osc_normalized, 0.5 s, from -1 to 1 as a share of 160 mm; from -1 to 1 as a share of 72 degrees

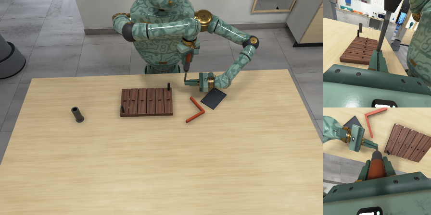R 440 122 299, 0 0 -100, 50 -87 0, 34. L 441 131 128, -9 -99 -9, -100 9 0, 3. Base. Camera 1361 -21 1190, -58 0 -82, 2 100 -1

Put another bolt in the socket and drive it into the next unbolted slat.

[0.000, 0.000, 0.000, 0.000, 0.000, 0.000, 1.00, -0.001, 0.001, -0.031, 0.000, 0.000, 0.000, 0.68, 0.000, 0.000, 0.000]
